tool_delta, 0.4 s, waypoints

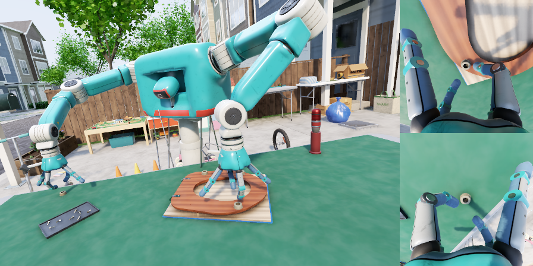R -593 342 749, 0 100 0, 10 0 99, 38, tips 0 -26 111, 94 0 110, 0 25 111, -96 0 109. L 64 308 517, 1 100 1, -16 -1 99, 37, tips 0 26 123, 95 0 110, 0 -25 123, -93 0 112. Base. Camera 382, -3 25 97, 99 12 0

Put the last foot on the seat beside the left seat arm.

R499499540500500500501t500500499i503500498m500500500r500500500 L500500500500500500501t500500500i502500498m500500500r497500497 B500500500
